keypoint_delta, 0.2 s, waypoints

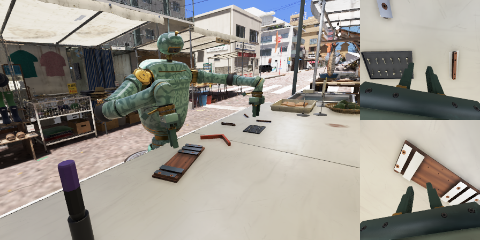R -38 271 676, 16 98 -13, -32 18 93, 30. L 486 301 1192, 0 100 1, 78 0 62, 29. Base. Camera 374, -1 25 97, 100 5 0

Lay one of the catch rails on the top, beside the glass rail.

R501500500499501500500501500 L559514554491500509510500490 B500501500
